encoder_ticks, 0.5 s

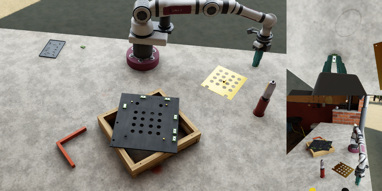R joints -96 79 30 -27 82 34, -44 579 15, 4 4 -100, 63 -78 0, 12. Camera 1135 170 966, -67 -10 -73, -15 99 0
960,2942,2392,1741,2978,2438,12

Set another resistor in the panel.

966,2870,2433,1673,3039,2400,0
